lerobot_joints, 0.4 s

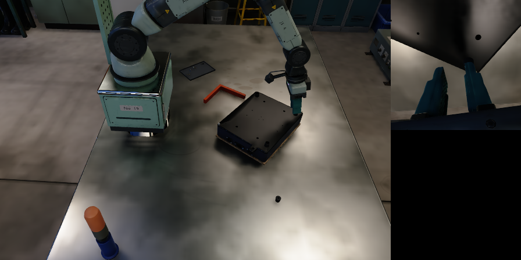R joints -5 51 -3 95 -1 22 2, 566 -18 114, 21 -4 -98, -4 100 -5, 26. Camera 266 -872 831, -5 70 -71, 100 7 -1
{"j1.pos": -4.8, "j2.pos": 51.2, "j3.pos": -3.5, "j4.pos": 95.0, "j5.pos": -1.2, "j6.pos": 21.8, "j7.pos": 1.5, "grip.pos": 28}

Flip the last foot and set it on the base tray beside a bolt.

{"j1.pos": -5.7, "j2.pos": 54.2, "j3.pos": -8.4, "j4.pos": 88.4, "j5.pos": -8.4, "j6.pos": 36.3, "j7.pos": -3.8, "grip.pos": 32}
